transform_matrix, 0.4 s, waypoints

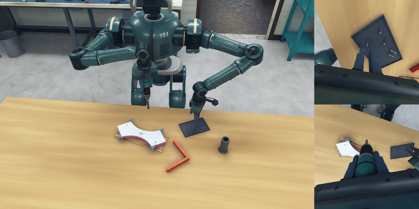R 332 -10 265, -1 0 -100, -48 88 1, 36. L 325 256 49, -1 0 -100, 94 -35 0, 12. Base. Camera 1281 192 1123, -69 -11 -72, -12 99 -4
right matrix: -0.878 -0.478 -0.012 0.332 -0.478 0.878 -0.001 -0.010 0.011 0.005 -1.000 0.265; gripper: 0.036
left matrix: 0.348 0.937 -0.006 0.325 0.938 -0.348 -0.003 0.256 -0.005 -0.004 -1.000 0.049; gripper: 0.012
base: 0.000 0.000 0.000

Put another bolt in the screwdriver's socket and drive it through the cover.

right matrix: -0.878 -0.478 -0.012 0.332 -0.478 0.878 -0.001 -0.009 0.011 0.005 -1.000 0.267; gripper: 0.026
left matrix: 0.348 0.938 -0.003 0.328 0.938 -0.348 0.006 0.263 0.004 -0.005 -1.000 0.014
